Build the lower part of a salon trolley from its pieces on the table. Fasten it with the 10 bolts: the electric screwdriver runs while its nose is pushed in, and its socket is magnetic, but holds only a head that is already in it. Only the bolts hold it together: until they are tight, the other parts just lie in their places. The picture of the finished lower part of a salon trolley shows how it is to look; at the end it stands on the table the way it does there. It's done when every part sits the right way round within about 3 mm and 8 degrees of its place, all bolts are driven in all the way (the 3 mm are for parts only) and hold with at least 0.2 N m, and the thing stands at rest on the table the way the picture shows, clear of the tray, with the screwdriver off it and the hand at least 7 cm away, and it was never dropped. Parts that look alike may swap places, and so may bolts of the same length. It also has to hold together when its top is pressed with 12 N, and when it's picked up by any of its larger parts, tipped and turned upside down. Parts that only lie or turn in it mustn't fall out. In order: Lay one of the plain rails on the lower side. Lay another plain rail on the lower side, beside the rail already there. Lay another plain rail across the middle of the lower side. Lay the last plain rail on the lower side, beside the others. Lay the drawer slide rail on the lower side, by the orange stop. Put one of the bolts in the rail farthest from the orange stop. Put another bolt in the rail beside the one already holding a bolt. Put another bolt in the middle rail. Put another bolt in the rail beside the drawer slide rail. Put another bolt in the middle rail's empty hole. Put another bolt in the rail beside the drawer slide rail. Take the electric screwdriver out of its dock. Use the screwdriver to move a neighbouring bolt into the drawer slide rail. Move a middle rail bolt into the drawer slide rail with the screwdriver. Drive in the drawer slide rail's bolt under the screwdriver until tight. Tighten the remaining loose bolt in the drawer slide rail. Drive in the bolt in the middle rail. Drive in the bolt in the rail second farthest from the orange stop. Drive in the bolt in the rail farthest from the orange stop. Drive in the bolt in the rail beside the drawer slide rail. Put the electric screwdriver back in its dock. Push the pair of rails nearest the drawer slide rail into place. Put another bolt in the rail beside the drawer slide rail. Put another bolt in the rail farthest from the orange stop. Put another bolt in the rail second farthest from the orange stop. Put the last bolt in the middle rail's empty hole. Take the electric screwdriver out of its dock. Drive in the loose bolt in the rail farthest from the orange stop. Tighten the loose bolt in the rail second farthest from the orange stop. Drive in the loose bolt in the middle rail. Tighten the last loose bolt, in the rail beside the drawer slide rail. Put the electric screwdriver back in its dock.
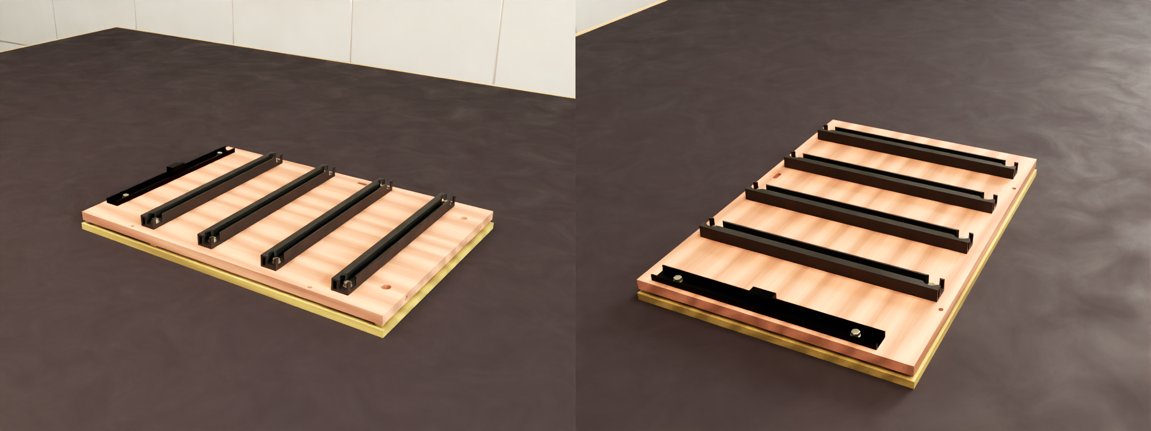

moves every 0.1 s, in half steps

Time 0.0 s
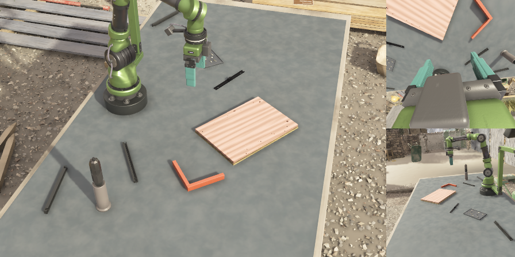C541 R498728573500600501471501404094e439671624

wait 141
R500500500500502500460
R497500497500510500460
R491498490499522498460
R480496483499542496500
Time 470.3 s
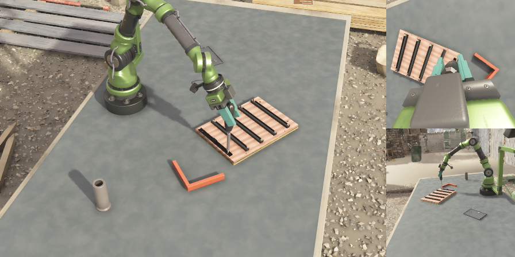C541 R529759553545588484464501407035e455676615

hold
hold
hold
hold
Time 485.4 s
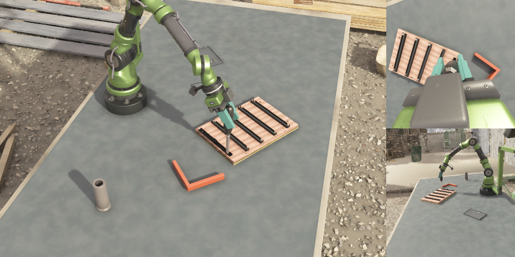C541 R528761553545588483464501407035e455676615

hold
R501500502
R503498503
R505498503
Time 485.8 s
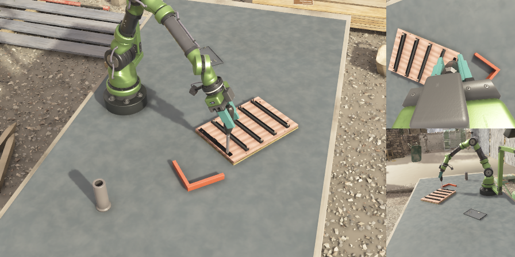C541 R528761554545588483464500407035e455676615

hold
R504500499
hold
R501500497
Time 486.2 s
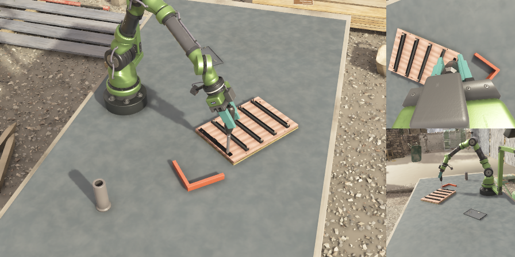C541 R529761553544588483464500407035e456677615

R499500498
hold
R498500501
R499500503
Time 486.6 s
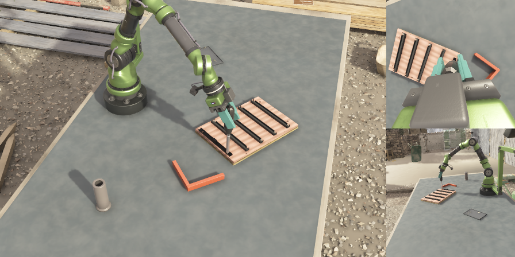C541 R528761553544588484464501407035e455677614

R499500503
hold
R502502499
hold
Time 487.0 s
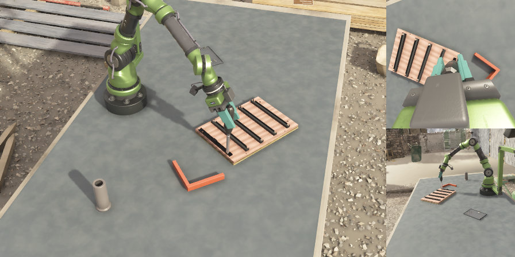C541 R528761553544588484464501407035e455677615

hold
hold
hold
hold
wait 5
